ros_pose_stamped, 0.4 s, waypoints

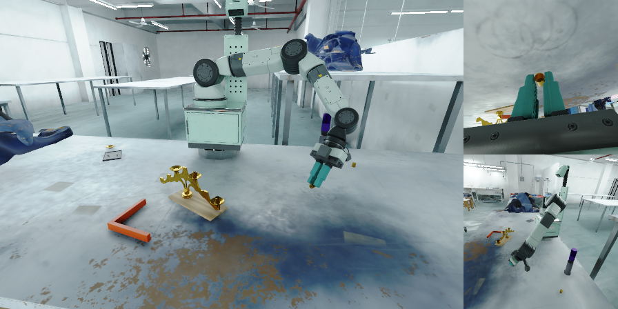R 353 398 55, 41 -41 -81, 71 71 0, 14. Camera 1032 231 401, -92 -14 -36, -15 99 0
pose: {position: {x: 0.3529, y: 0.3985, z: 0.0546}, orientation: {x: 0.365, y: 0.880, z: -0.116, w: 0.282}}
gripper: {position: 0.0136}

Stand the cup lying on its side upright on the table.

pose: {position: {x: 0.4111, y: 0.2805, z: 0.1280}, orientation: {x: 0.347, y: 0.918, z: -0.070, w: 0.178}}
gripper: {position: 0.0109}
